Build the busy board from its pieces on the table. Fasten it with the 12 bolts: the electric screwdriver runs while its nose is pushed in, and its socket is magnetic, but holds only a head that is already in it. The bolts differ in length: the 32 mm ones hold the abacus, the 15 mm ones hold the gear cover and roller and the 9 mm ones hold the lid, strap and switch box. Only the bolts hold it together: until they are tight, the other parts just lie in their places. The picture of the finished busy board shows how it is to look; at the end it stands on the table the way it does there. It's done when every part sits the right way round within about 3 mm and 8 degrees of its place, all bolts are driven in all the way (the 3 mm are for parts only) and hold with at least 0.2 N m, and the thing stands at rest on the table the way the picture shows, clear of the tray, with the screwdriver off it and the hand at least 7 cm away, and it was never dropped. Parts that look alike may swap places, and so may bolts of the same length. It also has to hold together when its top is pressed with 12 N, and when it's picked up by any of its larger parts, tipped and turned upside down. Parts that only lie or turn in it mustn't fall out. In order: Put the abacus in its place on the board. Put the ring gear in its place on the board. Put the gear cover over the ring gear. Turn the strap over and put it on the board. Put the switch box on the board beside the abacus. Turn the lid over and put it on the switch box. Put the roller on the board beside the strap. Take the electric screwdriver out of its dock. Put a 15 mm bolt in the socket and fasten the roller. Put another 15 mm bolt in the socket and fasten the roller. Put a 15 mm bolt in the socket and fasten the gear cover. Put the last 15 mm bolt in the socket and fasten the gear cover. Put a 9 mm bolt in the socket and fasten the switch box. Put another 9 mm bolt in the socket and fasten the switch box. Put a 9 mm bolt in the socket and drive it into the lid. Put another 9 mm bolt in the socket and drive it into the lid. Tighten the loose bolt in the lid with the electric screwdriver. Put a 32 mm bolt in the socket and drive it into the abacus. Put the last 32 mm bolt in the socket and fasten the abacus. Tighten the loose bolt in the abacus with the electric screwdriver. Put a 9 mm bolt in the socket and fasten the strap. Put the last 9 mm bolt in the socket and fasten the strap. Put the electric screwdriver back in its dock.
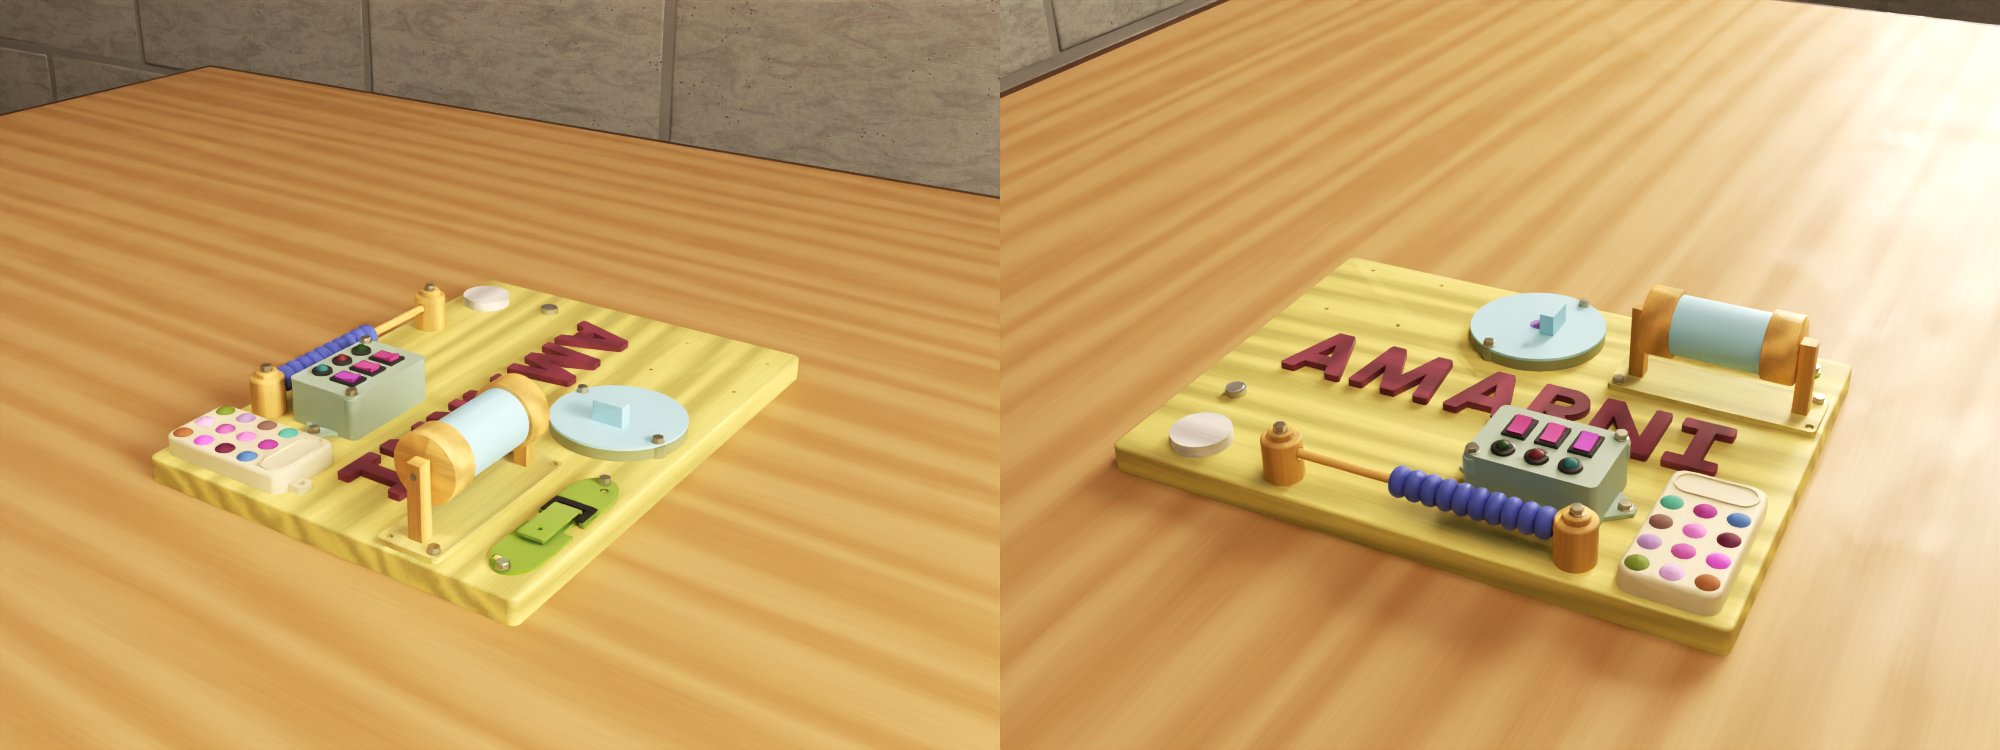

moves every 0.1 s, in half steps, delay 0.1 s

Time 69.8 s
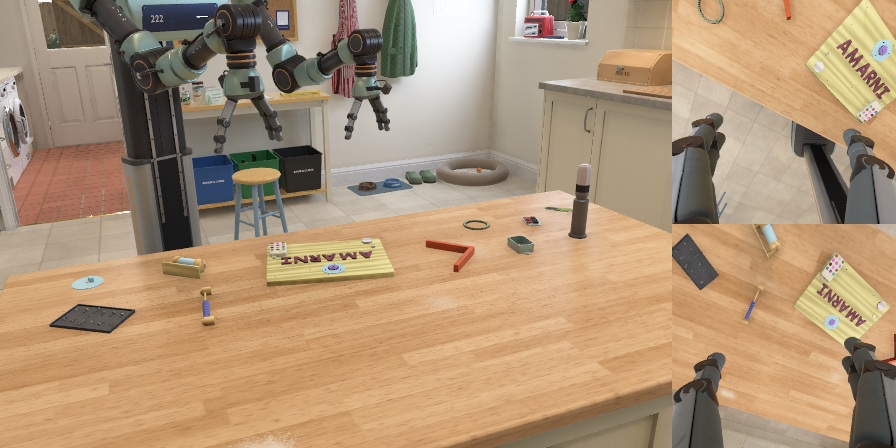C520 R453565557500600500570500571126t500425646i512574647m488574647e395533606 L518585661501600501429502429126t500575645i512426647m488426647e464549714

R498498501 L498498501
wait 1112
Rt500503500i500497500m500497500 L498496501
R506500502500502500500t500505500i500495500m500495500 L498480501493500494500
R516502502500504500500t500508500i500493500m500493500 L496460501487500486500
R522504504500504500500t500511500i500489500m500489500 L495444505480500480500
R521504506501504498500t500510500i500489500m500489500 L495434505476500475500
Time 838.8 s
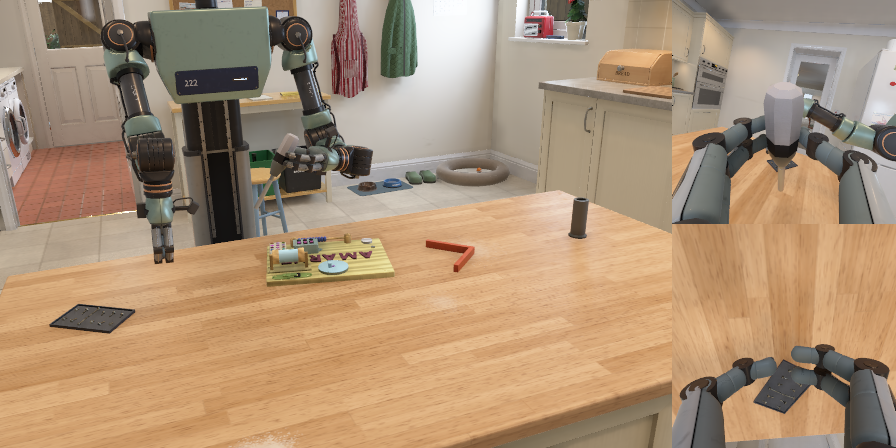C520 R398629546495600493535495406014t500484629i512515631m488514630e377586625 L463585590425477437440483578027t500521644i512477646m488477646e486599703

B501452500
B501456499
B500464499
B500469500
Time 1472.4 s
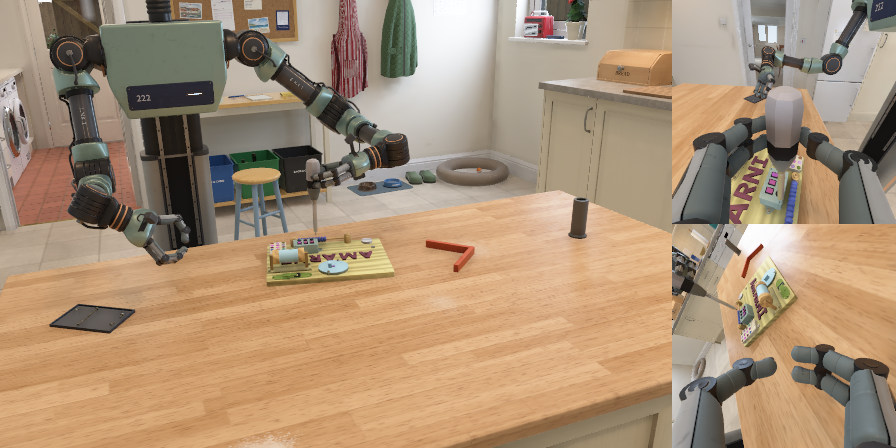C520 R407631569577557528480563425014t500484629i512515631m488515631e336603630 L482607620408520466465502594027t500522644i512477646m488478646e497580707

hold
hold
hold
hold
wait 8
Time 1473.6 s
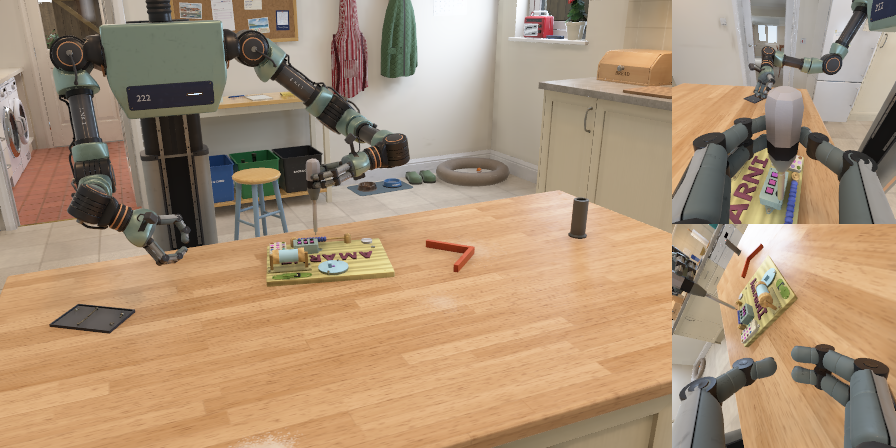C520 R407631569577557528480563425014t500484629i512515631m488515631e336603630 L482607620408520466465502594027t500522644i512477646m488478646e497580707

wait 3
L496498501
L492498498
L492498498
L496500499
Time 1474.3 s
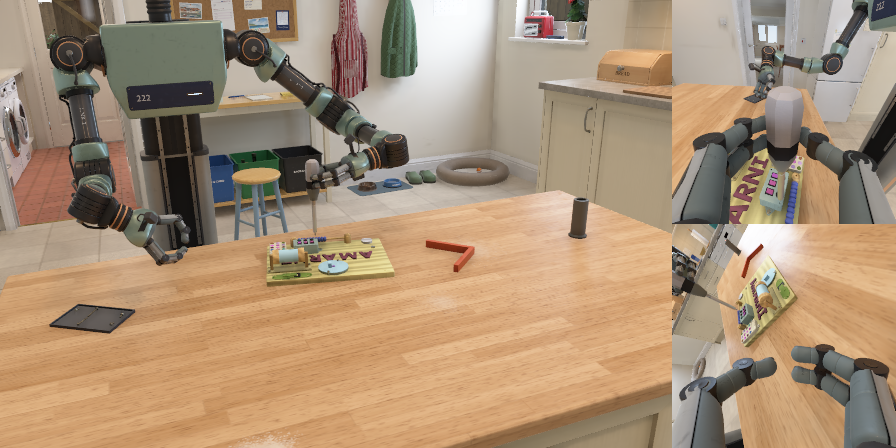C520 R407631570577557528480563425014t500484629i512515631m488515631e336603630 L482607619408520466465502594027t500522644i512477646m488478646e496580706

L498500501
L498500501
L498500501
L498500501
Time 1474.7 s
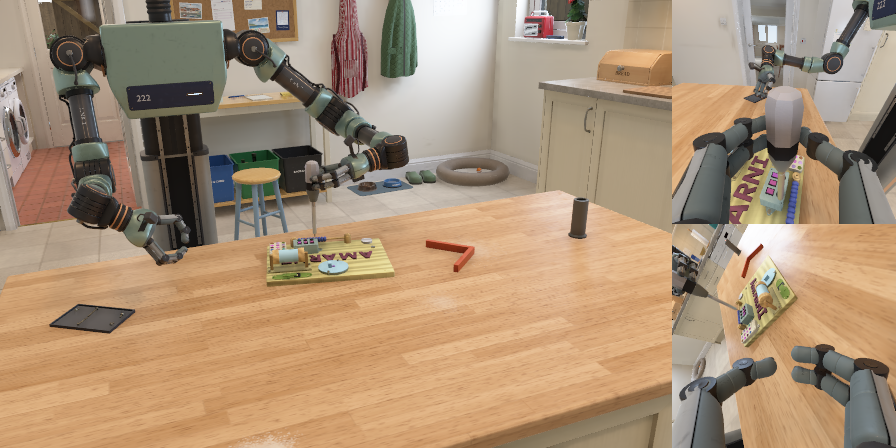C520 R407631569577557528480563425014t500484629i512515631m488515631e336603630 L482608619408520466465502594027t500522644i512477646m488478646e496581706

L498500501
L498500501
L497500503
L497500503
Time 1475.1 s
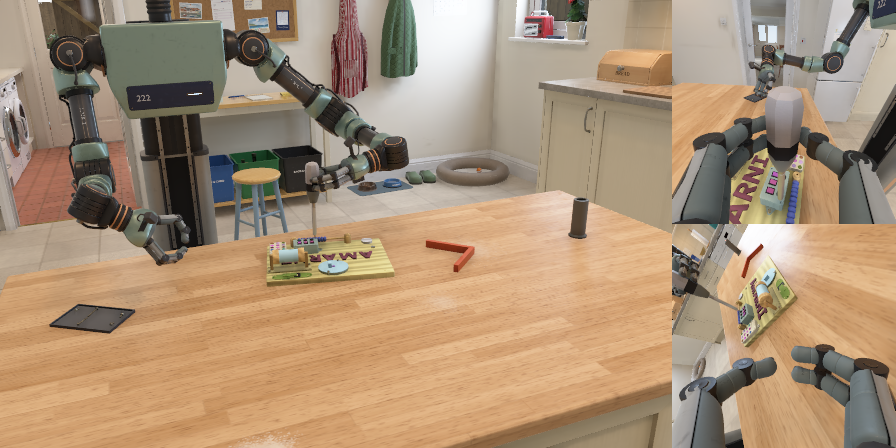C520 R407631569577557528480563425014t500484629i512515631m488515631e336603630 L482609619408520466465502594027t500522644i512477646m488478646e496581706

L498500501
L498500501
L498500501
L498500501
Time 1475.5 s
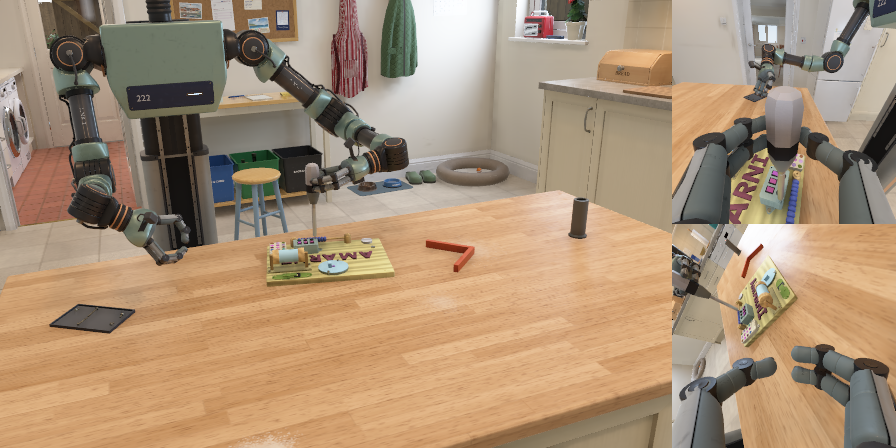C520 R407631569577557528480563425014t500484629i512515631m488515631e336603630 L482610619408520466465502594027t500522644i512477646m488478646e495582705

L496500501
L498496501
hold
hold
